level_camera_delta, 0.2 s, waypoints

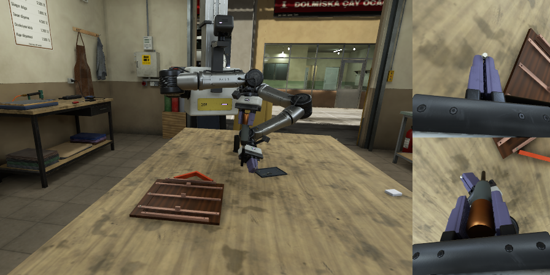R 166 176 952, -12 98 -18, -87 -2 50, 29. L 206 371 934, 4 56 -83, -91 -32 -26, 2. Base. Camera 1235, 1 25 97, 100 -2 0

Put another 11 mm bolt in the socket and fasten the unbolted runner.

R501500502500500497471 L474526526495518476498 B500500500
